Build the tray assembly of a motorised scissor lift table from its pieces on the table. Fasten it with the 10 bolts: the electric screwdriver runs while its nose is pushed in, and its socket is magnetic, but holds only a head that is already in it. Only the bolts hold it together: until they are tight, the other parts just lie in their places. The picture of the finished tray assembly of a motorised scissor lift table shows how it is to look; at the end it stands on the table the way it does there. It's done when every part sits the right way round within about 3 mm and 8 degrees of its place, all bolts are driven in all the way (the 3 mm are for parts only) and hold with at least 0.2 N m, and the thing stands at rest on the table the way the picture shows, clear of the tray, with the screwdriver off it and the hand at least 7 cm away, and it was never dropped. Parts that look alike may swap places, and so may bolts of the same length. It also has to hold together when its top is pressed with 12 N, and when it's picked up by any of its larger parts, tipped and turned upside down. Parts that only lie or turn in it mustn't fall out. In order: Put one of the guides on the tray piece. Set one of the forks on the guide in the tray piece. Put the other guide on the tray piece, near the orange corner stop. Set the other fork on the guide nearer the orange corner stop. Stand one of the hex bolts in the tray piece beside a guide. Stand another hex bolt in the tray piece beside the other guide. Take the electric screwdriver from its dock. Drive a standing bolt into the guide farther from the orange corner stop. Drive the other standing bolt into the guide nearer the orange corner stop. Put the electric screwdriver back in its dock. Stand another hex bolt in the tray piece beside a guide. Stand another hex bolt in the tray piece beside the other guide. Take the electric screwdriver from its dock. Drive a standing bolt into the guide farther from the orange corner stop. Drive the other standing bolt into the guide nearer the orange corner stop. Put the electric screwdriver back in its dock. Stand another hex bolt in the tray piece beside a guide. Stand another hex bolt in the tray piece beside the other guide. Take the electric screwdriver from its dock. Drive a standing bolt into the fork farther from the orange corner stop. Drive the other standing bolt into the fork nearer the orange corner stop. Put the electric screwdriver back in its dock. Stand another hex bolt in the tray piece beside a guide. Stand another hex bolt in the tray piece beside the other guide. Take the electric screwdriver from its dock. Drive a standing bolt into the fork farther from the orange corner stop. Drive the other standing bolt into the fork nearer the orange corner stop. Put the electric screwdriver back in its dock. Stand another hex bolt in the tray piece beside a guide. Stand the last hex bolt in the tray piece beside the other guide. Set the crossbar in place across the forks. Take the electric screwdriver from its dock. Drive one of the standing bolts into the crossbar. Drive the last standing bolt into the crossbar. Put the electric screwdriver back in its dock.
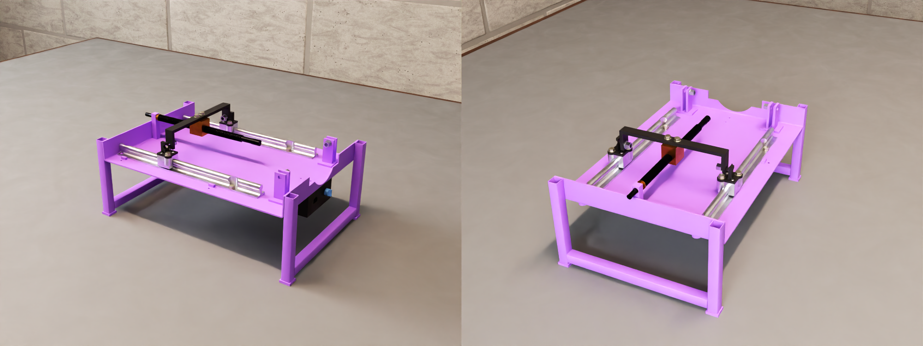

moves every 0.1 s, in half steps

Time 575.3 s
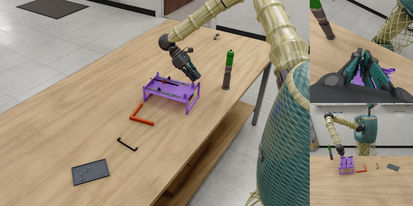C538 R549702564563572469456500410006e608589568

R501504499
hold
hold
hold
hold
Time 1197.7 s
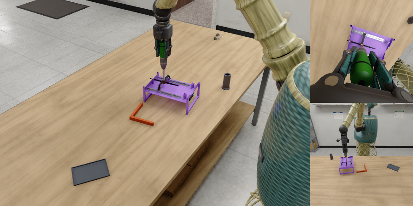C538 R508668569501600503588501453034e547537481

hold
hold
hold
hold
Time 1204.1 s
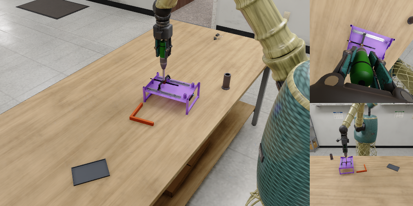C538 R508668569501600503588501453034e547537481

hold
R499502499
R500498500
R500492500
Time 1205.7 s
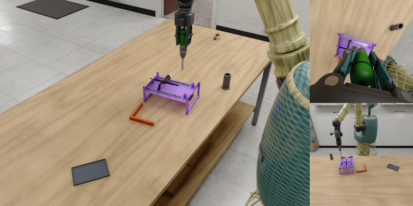C538 R533656575500600502588501453034e566526482

R601498522
R600500520
R600502523e527494516
R600502526e491506508
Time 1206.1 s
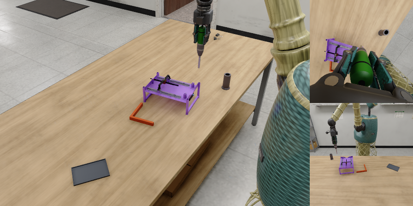C538 R556656580500600502588501453034e576524487

R598502527e484510510
R596502525e486510514
R596502522e497508520
R586506520e495510524
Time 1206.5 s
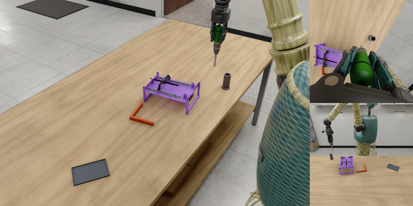C538 R581658586500600502588501453034e576525491

R573512516
R559520512e501512530
R548526509e485518528
R537530506
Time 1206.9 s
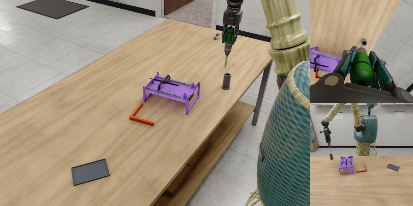C538 R595663589500600502588501453034e576528498

R523534503
R514542500
R506548497
R500550497
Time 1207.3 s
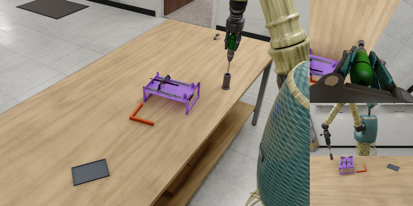C538 R598671590501600502588501453034e577531505

R496552499e492522535
R497548500
R501542499
R503538497
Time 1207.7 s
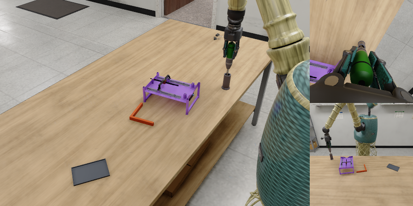C538 R598685590501600502588500453034e577535514

R501534496
R501528496
R501520499
R501514499
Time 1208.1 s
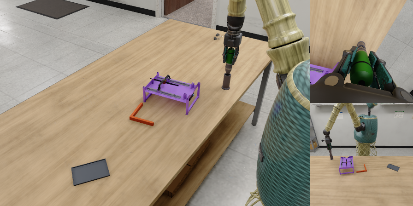C538 R598692590501600502588500453034e579538519

R500508497
hold
R500496497
hold
hold
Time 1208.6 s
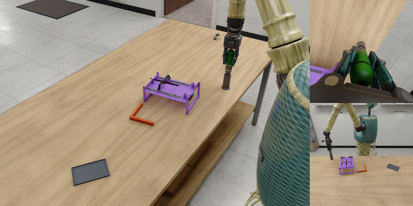C538 R598694590501600502588500453034e579539520

hold
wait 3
R499498499
R497500500
R497500500
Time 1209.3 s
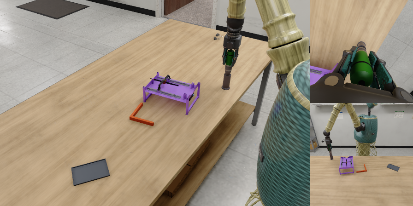C538 R598694590501600502588500453034e579539520

R499502499
R500504497
R500504497
R499494499500500500500
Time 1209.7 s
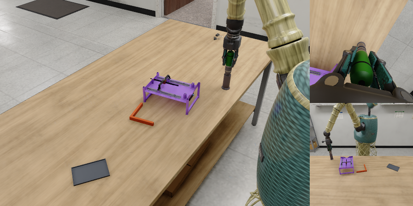C538 R598696590501600503588500453034e578540521

R499492499
R500494497
hold
hold
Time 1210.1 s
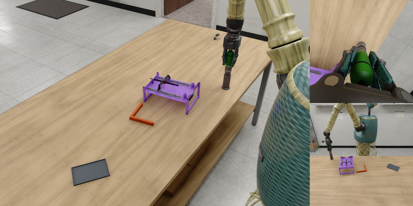C538 R598695590501600503588500453034e579540521

hold
hold
R499496499500500500529
R500498497
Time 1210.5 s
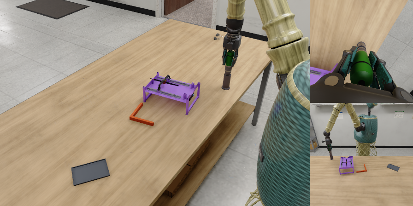C538 R598695590502600503588500453041e578540521

hold
hold
R500500500
hold
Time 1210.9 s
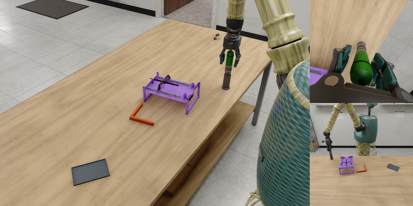C538 R598695590501600502588500453064e578540521

hold
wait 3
R501498499500500500504
R501496499
R500492500
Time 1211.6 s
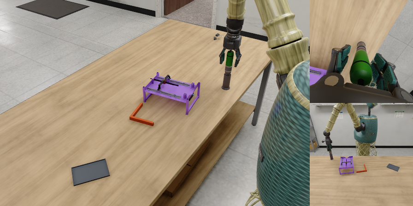C538 R598695590501600502588500453068e578540521

R500482500
R499472499500500500504
R499464499
R500458497500500500505
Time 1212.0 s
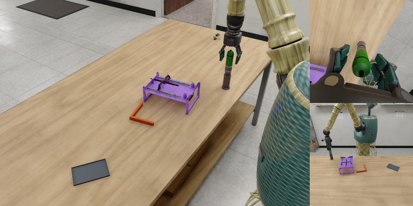C538 R598690590501600502588500453072e578537517

R501448499
R503440500500500500505
R501436501
R499436501500500500503
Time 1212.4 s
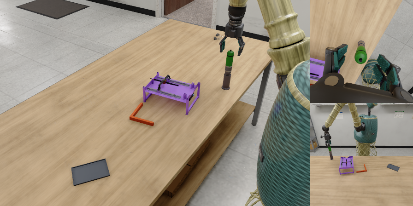C538 R598677590501600503588500453082e577532508

R499440501
R501448499
R501458499500500500503
R500466497
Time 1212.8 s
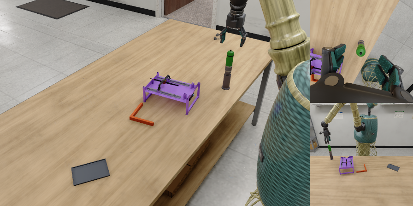C538 R598665590501600503588501453089e576529500

R499476499
R499484499
R499490499
hold
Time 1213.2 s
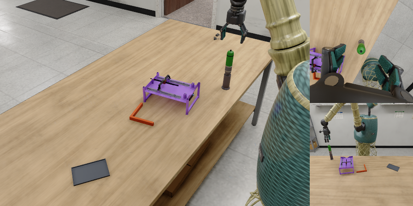C538 R598661590501600503588501453089e576528498

hold
R501500499
hold
hold
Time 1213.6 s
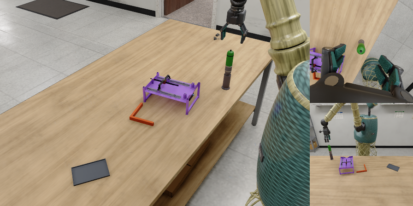C538 R598661590501600503588500453089e576528498

hold
hold
hold
hold
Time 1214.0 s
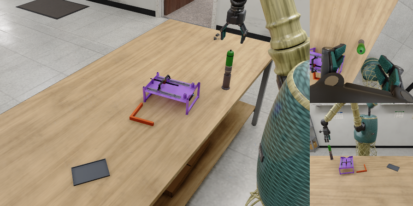C538 R598661590501600503588500453089e576528498

hold
hold
hold
hold
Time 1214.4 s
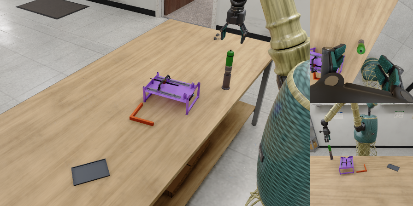C538 R598661590501600503588500453089e576528498

done
